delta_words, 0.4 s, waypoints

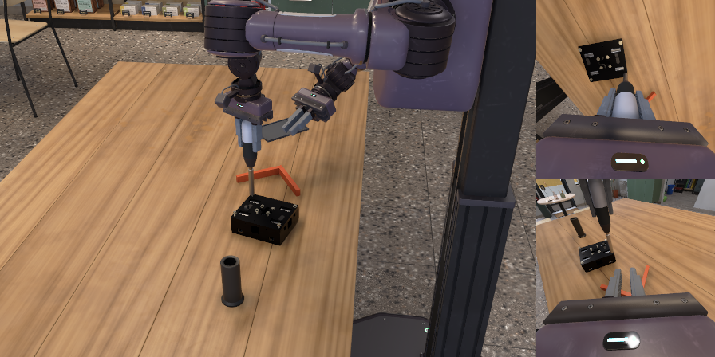R 39 753 1432, -67 41 -62, -68 0 74, 14. L -61 703 1268, 1 100 0, -77 1 64, 35. Base. Camera 896, -1 53 85, 100 3 0

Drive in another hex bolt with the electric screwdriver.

R right 0 tipaway 0 L down 6 tipaway 0 close 35 B500500500
